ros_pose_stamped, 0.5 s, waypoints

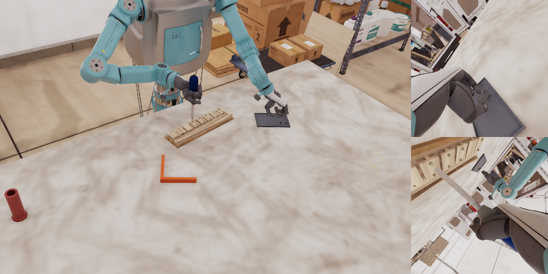R 503 -167 174, 94 -33 -2, 33 94 0, 0, tips 37 63 103, 20 34 73, 6 33 72. L 619 182 32, 0 0 -100, -60 -80 0, 0, tips 18 -36 106, 18 -58 108, 6 -44 74. Base. Camera 1548 -922 1060, -61 47 -64, 57 82 6
right_pose: {position: {x: 0.5035, y: -0.1665, z: 0.1741}, orientation: {x: 0.123, y: 0.704, z: -0.118, w: 0.689}}
right_gripper: {position: 0.0000}
right_thumb: {thumb_x: 0.0369, thumb_y: 0.0630, thumb_z: 0.1028}
right_index: {index_x: 0.0197, index_y: 0.0341, index_z: 0.0728}
right_middle: {middle_x: 0.0057, middle_y: 0.0329, middle_z: 0.0721}
left_pose: {position: {x: 0.6188, y: 0.1819, z: 0.0319}, orientation: {x: 0.948, y: -0.318, z: -0.002, w: 0.000}}
left_gripper: {position: 0.0004}
left_thumb: {thumb_x: 0.0179, thumb_y: -0.0356, thumb_z: 0.1060}
left_index: {index_x: 0.0183, index_y: -0.0583, index_z: 0.1080}
left_middle: {middle_x: 0.0065, middle_y: -0.0437, middle_z: 0.0743}
base: {forward: 0.0000, left: 0.0000, turn_left: 0.000}

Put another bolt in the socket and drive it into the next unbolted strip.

right_pose: {position: {x: 0.5033, y: -0.1665, z: 0.1746}, orientation: {x: 0.123, y: 0.706, z: -0.117, w: 0.687}}
right_thumb: {thumb_x: 0.0345, thumb_y: 0.0656, thumb_z: 0.1020}
right_index: {index_x: 0.0221, index_y: 0.0462, index_z: 0.0554}
right_middle: {middle_x: 0.0047, middle_y: 0.0439, middle_z: 0.0571}
left_pose: {position: {x: 0.6264, y: 0.1809, z: 0.0040}, orientation: {x: 0.947, y: -0.322, z: -0.002, w: 0.000}}
left_gripper: {position: 0.0000}
left_index: {index_x: 0.0183, index_y: -0.0582, index_z: 0.1080}
left_middle: {middle_x: 0.0064, middle_y: -0.0439, middle_z: 0.0744}
